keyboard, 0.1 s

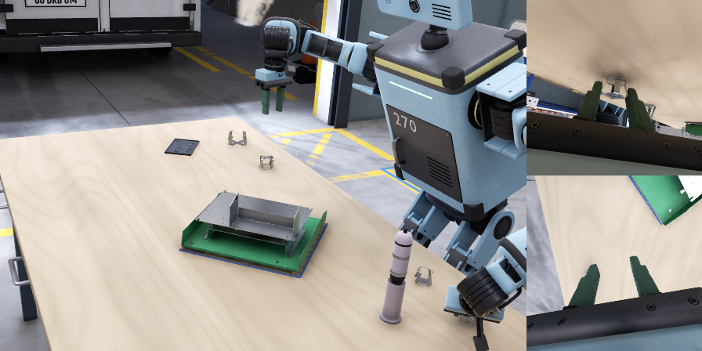R 59 515 1734, 1 100 -1, -73 0 -68, 45. L 497 763 1096, 22 70 68, -95 0 31, 35. Base. Camera 1546, 2 39 92, 100 -6 0

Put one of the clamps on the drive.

L> a1 r8 w2 x8
